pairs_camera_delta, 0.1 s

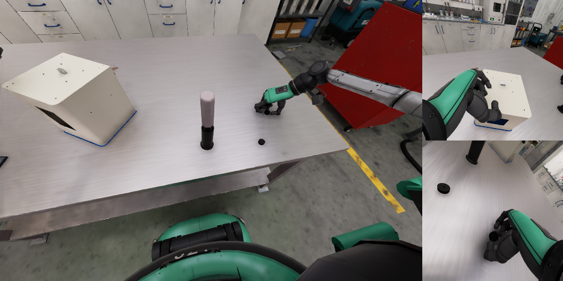R 236 -115 611, -5 53 85, -99 -14 3, 20, tips 17 23 106, 17 71 107, 6 43 74, -10 40 66, -21 39 60. L -468 -163 307, 66 34 67, 6 86 -50, 20, tips 17 -22 107, 17 -71 107, 6 -43 74, -10 -40 66, -21 -39 59. Base. Camera 440, 5 -53 -85

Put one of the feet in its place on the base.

R: position x=+1 y=+0 z=+0 rotation rx=+0.0 ry=+0.1 rz=-0.1 grip=-1 thumb thumb_x=+0 thumb_y=+2 thumb_z=+0 index index_x=+0 index_y=-2 index_z=+1 middle middle_x=+0 middle_y=+0 middle_z=+0 ring ring_x=+0 ring_y=+0 ring_z=-1 little little_x=+0 little_y=+0 little_z=+0 | L: position x=+0 y=+0 z=+0 thumb thumb_x=+0 thumb_y=+0 thumb_z=+0 index index_x=+0 index_y=+0 index_z=+0 middle middle_x=+0 middle_y=+0 middle_z=+0 ring ring_x=+0 ring_y=+0 ring_z=+0 little little_x=+0 little_y=+0 little_z=+0 | base forward=+0 left=+0 turn_left=+0.0
